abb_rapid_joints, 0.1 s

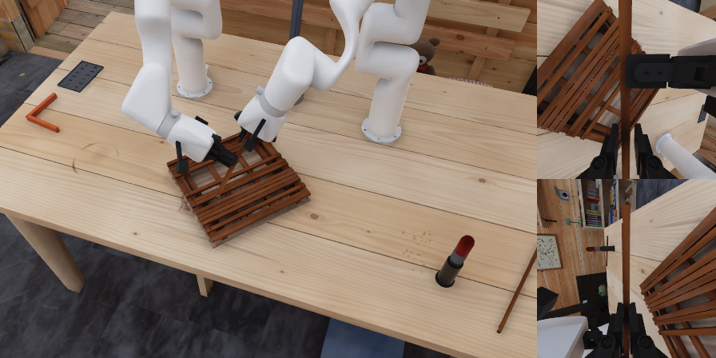R joints 5 8 12 128 80 58 141, 488 -21 202, 0 89 -46, 0 -46 -89, 7. L joints -3 -9 36 133 40 46 7, 411 12 213, 0 -45 -89, -1 -89 45, 20. Camera 1209 348 1122, -59 -21 -78, -32 95 -1
T_ROB_R: MoveAbsJ [5.4,8.2,11.8,128.1,80.4,58.2,140.5], vmax, fine, tool0;
T_ROB_R: g_MoveTo 6.9;
T_ROB_L: MoveAbsJ [-2.7,-9.1,36.0,132.9,40.2,45.8,7.0], vmax, fine, tool0;
T_ROB_L: g_MoveTo 19.8;

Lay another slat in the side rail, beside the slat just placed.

T_ROB_R: g_MoveTo 0.0;
T_ROB_L: MoveAbsJ [-2.6,-9.2,36.0,133.0,40.3,45.8,7.0], vmax, fine, tool0;
T_ROB_L: g_MoveTo 0.0;
